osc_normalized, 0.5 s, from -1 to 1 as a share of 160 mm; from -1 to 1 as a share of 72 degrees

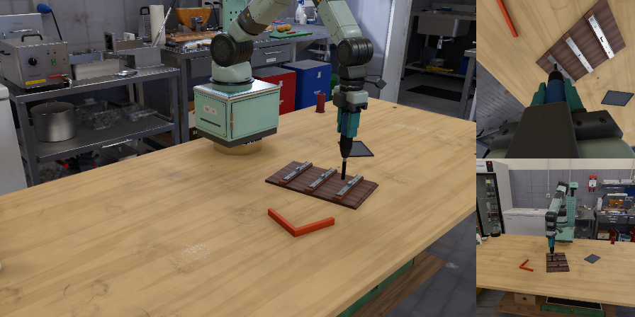R 519 -39 216, 0 1 -100, -95 30 0, 35. Camera 1220 -1065 647, -69 60 -40, 66 75 0

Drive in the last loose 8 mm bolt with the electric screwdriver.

[0.008, -0.009, -0.094, -0.002, 0.002, -0.007, 0.45]
